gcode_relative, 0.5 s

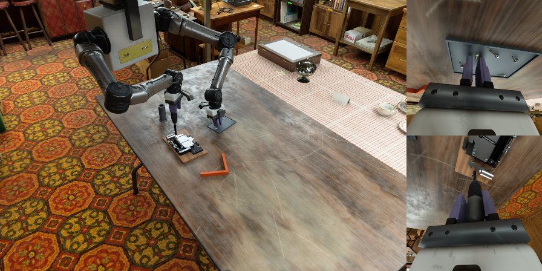R 365 -10 190, -1 -1 -100, 32 -95 1, 32. L 464 210 21, 20 -1 -98, 8 100 0, 10. Base. Camera 1413 -909 1083, -54 57 -62, 74 68 -2

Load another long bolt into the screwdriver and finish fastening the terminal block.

T1 G91 G1 X0.0 Y0.0 Z0.0 A0.0 B0.0 C0.0 S0.0
T2 G91 G1 X-0.3 Y-0.4 Z-3.5 A0.0 B0.0 C0.0 S0.5
